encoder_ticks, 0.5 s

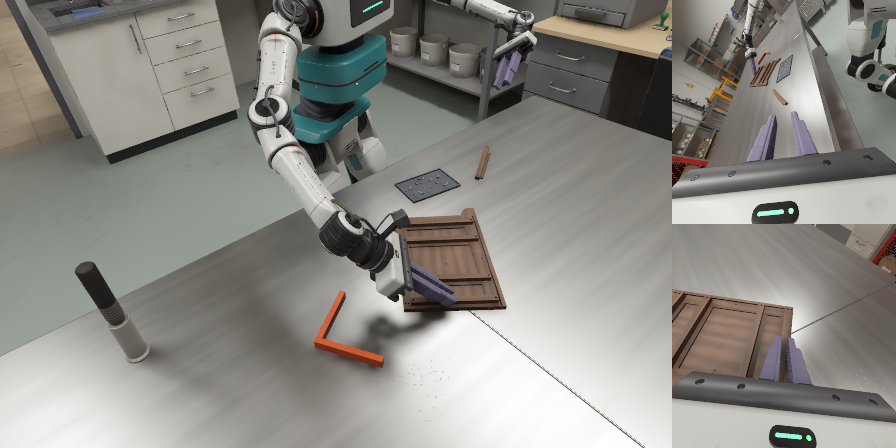R joints 50 57 -57 37 -51 54 -81, 609 -521 30, 62 41 -67, 54 -84 -1, 11. L joints 31 70 -46 81 -36 73 -141, 439 282 124, 10 -91 -41, -77 19 -61, 27. Torso joints 344. Base. Camera 798 -1084 703, -48 61 -64, 82 56 -8
2612,2695,1401,2473,1473,2662,1128,11,2399,2843,1527,2973,1633,2874,440,27,344,0,0,2048

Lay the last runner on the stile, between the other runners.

2617,2720,1392,2519,1460,2653,1159,25,2399,2844,1527,2974,1633,2873,440,27,344,0,0,2048
